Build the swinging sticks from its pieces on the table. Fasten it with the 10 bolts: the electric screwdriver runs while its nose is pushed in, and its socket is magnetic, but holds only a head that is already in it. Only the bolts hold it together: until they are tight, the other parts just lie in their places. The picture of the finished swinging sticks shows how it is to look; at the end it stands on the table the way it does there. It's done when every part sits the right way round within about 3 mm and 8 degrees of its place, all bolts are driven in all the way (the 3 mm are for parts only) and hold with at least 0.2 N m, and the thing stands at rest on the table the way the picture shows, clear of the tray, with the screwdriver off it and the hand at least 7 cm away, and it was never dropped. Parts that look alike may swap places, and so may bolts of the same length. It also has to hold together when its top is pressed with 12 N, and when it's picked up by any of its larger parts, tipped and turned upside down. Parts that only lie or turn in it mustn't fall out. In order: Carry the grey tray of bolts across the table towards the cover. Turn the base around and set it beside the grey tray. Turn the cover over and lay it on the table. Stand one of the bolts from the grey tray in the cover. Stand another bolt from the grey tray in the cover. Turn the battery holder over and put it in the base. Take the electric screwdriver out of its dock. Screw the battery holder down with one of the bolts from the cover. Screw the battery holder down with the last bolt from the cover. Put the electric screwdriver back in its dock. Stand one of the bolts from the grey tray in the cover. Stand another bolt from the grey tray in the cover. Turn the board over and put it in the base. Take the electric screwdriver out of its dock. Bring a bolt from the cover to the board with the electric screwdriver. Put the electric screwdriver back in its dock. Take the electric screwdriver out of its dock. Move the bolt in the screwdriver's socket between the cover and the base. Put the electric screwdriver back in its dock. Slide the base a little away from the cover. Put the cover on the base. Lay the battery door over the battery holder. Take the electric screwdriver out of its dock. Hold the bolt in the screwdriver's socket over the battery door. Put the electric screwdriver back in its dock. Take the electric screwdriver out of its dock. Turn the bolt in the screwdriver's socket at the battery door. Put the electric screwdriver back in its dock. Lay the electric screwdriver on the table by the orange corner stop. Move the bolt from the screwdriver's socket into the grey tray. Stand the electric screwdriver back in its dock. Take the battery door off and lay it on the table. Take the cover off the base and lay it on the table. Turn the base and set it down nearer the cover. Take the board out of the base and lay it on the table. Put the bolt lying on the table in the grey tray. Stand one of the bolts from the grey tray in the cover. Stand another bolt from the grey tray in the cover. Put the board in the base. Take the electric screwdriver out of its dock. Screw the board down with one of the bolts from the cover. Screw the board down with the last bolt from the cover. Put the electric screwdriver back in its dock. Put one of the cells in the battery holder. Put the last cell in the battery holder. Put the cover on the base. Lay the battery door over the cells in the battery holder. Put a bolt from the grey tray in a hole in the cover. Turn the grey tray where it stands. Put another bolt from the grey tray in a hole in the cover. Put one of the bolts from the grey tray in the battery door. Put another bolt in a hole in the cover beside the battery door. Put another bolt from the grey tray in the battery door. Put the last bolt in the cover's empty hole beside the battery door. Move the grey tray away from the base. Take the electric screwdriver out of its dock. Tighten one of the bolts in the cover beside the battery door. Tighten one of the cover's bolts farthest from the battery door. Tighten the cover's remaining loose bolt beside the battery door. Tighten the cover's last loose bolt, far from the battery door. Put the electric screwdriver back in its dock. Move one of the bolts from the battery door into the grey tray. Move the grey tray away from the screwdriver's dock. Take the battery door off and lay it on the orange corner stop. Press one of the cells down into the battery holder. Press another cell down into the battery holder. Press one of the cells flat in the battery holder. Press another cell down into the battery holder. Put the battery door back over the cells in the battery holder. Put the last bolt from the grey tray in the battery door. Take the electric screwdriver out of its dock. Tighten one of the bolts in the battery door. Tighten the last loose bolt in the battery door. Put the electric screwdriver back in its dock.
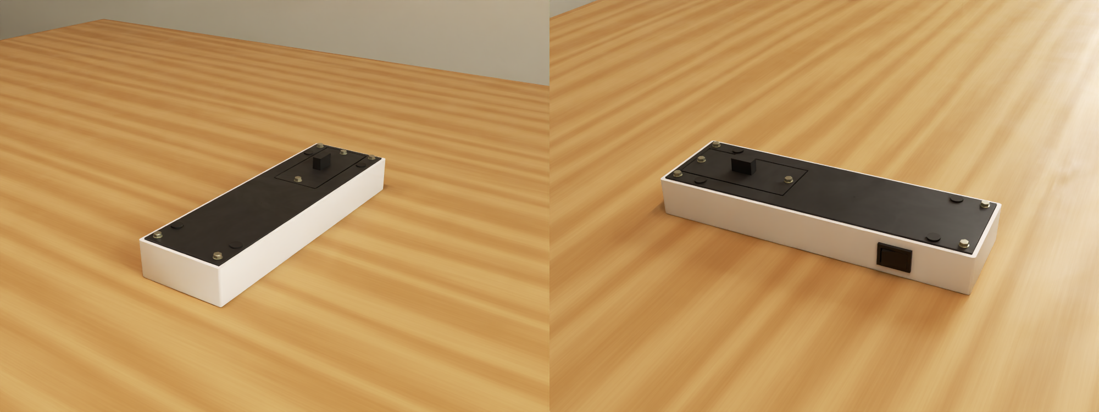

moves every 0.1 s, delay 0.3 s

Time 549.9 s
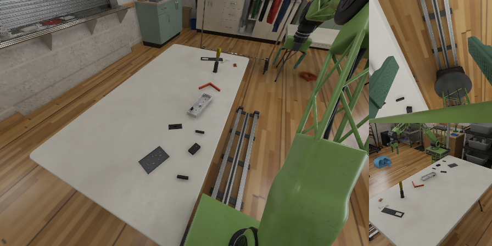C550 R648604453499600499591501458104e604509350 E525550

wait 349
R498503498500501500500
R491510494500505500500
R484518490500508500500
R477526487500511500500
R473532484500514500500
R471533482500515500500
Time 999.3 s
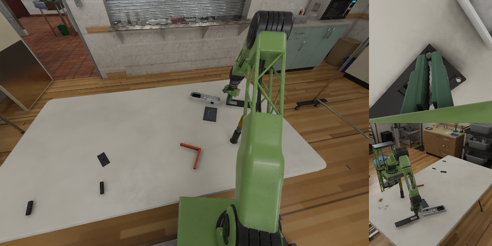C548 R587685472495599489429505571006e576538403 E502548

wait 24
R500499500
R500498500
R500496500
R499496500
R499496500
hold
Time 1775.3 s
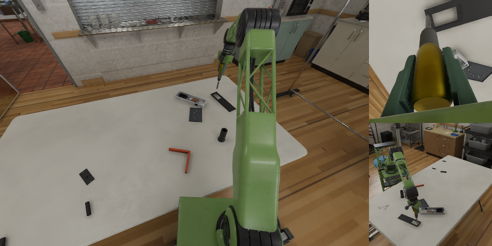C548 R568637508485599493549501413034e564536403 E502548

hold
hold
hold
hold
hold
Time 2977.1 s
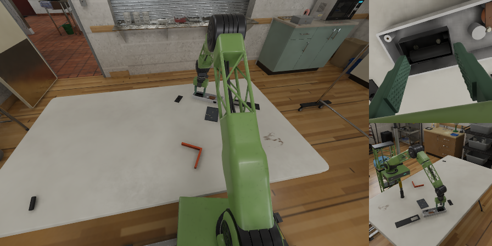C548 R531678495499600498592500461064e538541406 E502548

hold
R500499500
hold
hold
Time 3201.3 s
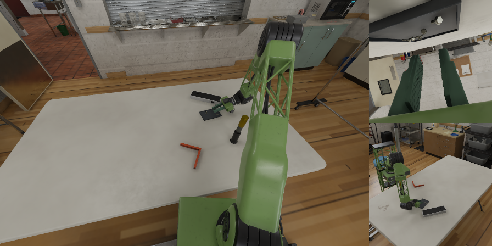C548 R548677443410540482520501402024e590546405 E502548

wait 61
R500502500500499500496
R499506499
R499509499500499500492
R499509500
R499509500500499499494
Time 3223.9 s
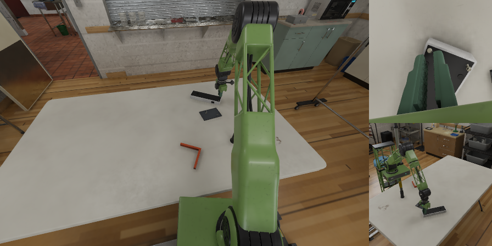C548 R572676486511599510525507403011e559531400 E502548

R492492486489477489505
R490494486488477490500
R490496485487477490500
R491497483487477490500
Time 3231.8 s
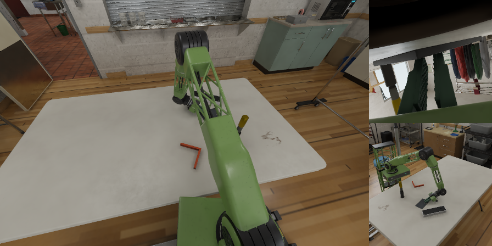C548 R546684443587541474529500596011e505554408 E502548

hold
hold
hold
hold
R500504500500500501495
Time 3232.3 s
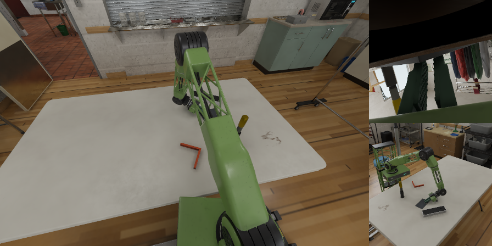C548 R545684443588540473529500596011e505555409 E502548

R500504500500500501495
R500504500501500501495
R500502500
R500503500
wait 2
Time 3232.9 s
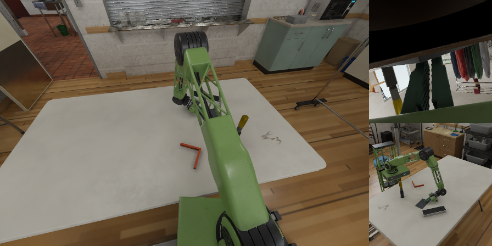C548 R545684443588541474529500596006e505555409 E502548

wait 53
R500500501500500501500
R500491502500500502500
R500483506501500505500
R499485516504500513500
R498493527506500520500
R498497531507500524500
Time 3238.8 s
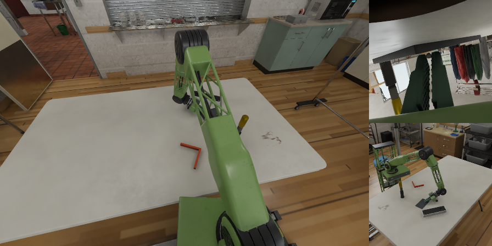C548 R545682443587543474529501596006e506553408 E502548

R498499534508500526500
R497499536508500526500
R496499536508500526500
R495498536508500527500
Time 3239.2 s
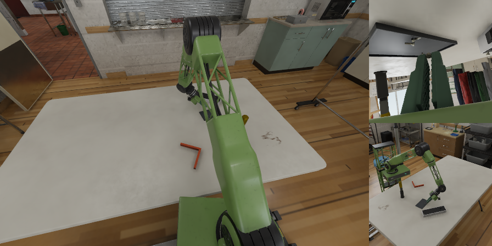C548 R544679455569569479529501596006e514542403 E502548

R493495536509500527500
R492494537509500527500
R492493536508500527500
R493493534508500525500
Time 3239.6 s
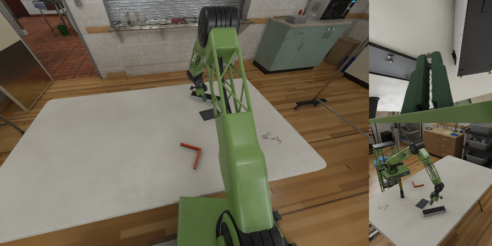C548 R542677471537592489529500596006e528534401 E502548

R493494530507500521500
R495495522505500516500
R498496514503500511500
R498498507502500506500
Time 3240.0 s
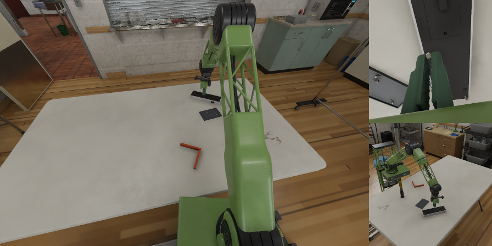C548 R538674487501600500529499596006e541532401 E502548

R498500503
hold
hold
hold
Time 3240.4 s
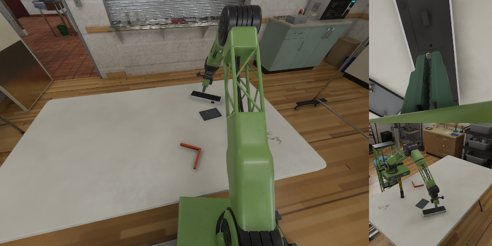C548 R537673492488599504529499596006e547534402 E502548

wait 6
R500500501
hold
hold
hold
hold
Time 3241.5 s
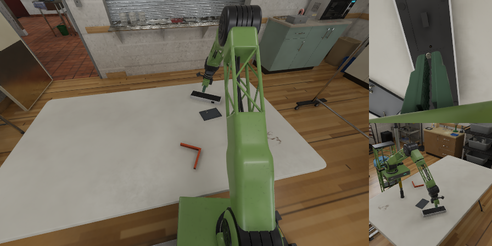C548 R537673493488599505529499596006e547534402 E502548

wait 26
R504500498
R515499495
R522498493
R520499493
R513500494
R508500497
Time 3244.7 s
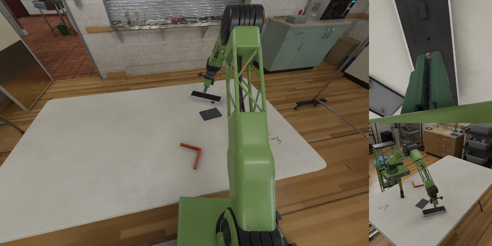C548 R542672491488599505529499596006e549533402 E502548

R504500499
hold
hold
hold
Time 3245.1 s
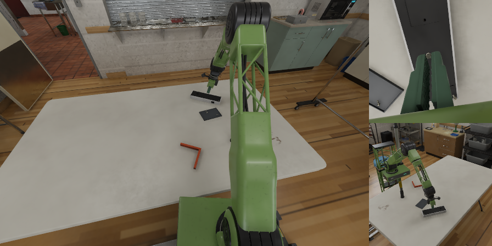C548 R547672489488599505529499596006e553532401 E502548

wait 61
R493500503
R483501507
R480501508
R483501507
R489500505
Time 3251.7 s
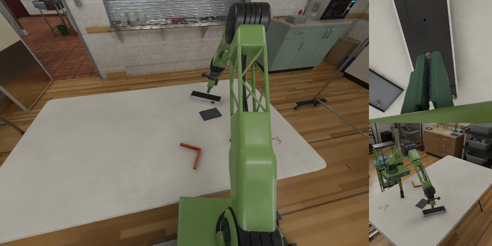C548 R546672490488599505529499596006e552532401 E502548

R494500502
hold
hold
hold
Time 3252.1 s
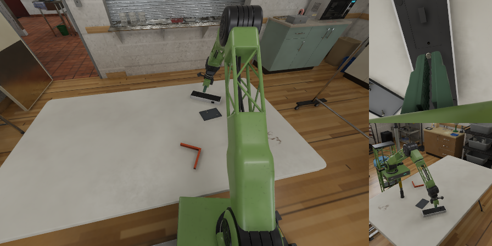C548 R538673493488599504529499596006e548534402 E502548

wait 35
R499502500
R499507501
R499510501
R499512500
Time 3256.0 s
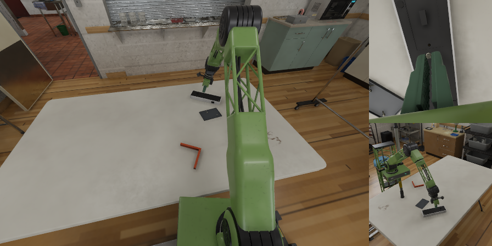C548 R538673493488599505529499596006e548534402 E502548

R499510500
R500509501
R500506500
R500504500
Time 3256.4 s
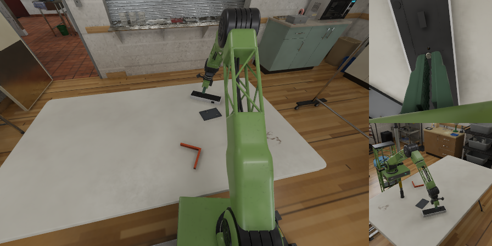C548 R537676493488599505529499596006e547536404 E502548

hold
hold
R500500499
hold
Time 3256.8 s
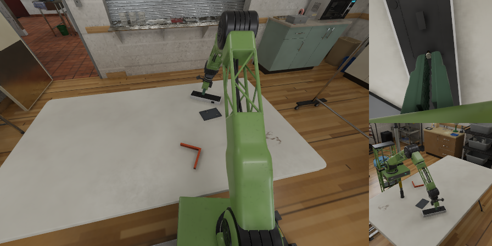C548 R537679493488599505529499596006e547538405 E502548

hold
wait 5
R500503501
R500504501
R500503500
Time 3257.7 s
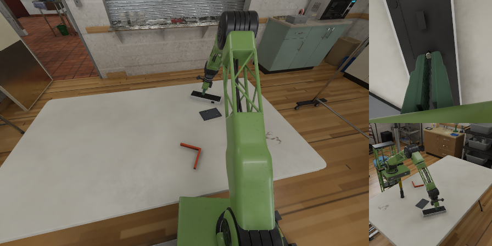C548 R537680493488599505529499596006e547538405 E502548

hold
hold
hold
hold
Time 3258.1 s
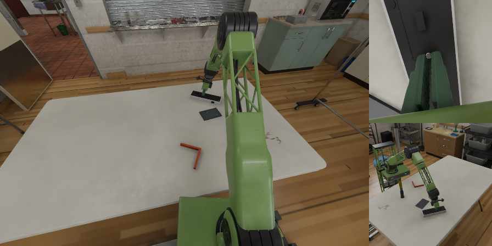C548 R537681493488599505529499596006e547539406 E502548

hold
hold
hold
hold
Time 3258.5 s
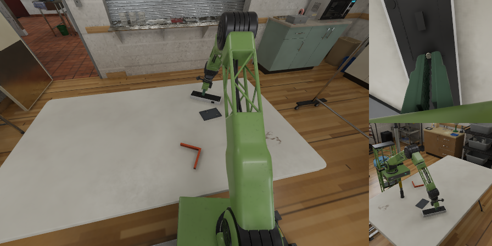C548 R537681493488599505529499596006e547539406 E502548

R500502500
R500503500
hold
R500501500
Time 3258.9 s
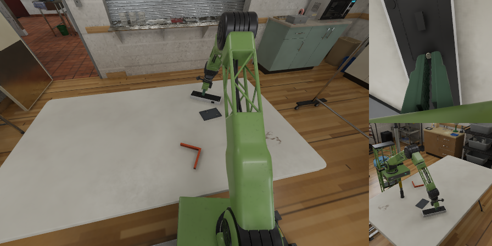C548 R537681493488599505529499596006e547539406 E502548

hold
hold
hold
hold
hold
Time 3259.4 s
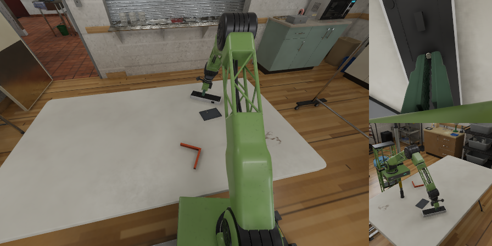C548 R537682493488599505529499596006e547539406 E502548

hold
hold
hold
hold
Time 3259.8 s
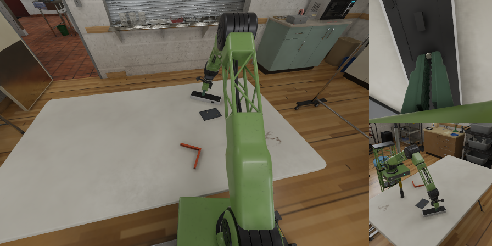C548 R537682493488599505529499596006e547539406 E502548

hold
hold
hold
hold
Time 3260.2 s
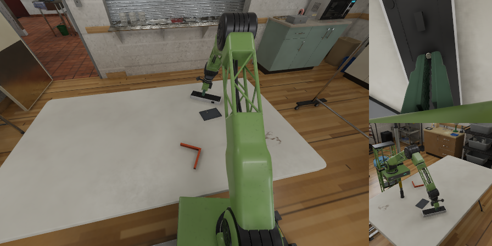C548 R537682493488599505529499596006e547539406 E502548

hold
hold
hold
hold
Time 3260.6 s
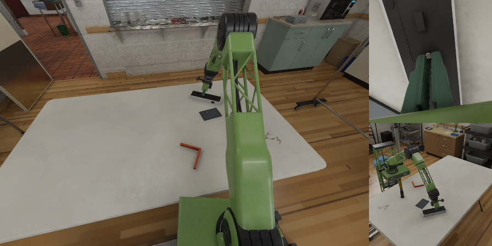C548 R537682493488599505529499596006e547539406 E502548

hold
hold
hold
hold
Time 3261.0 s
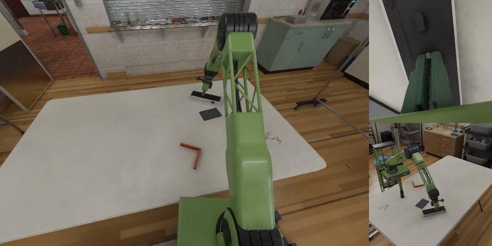C548 R537682493488599505529499596006e547539406 E502548

hold
hold
hold
hold
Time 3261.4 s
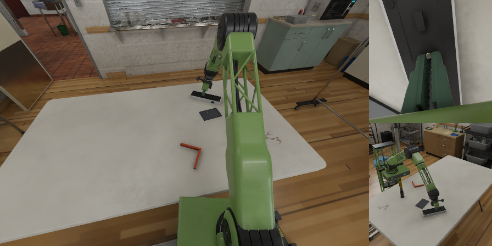C548 R537682493488599505529499596006e547539406 E502548

hold
hold
hold
hold
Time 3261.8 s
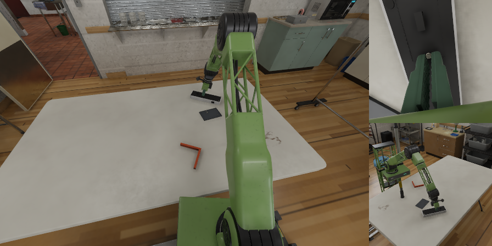C548 R537682493488599505529499596006e547539406 E502548

R500500500500499500505
hold
R500501500500500500500
R500494500
